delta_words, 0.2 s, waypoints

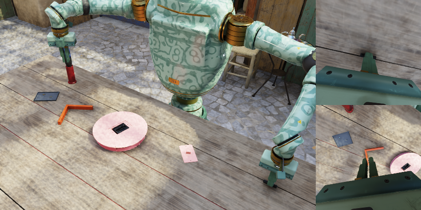R -409 584 1130, 0 100 0, 100 0 4, 7. L 419 811 633, 0 100 -1, -83 1 56, 0. Base. Camera 836, 1 60 80, 100 -1 0

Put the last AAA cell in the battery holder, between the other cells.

R right 0 open 2 L right 1 down 4 tipaway 0 B500500500
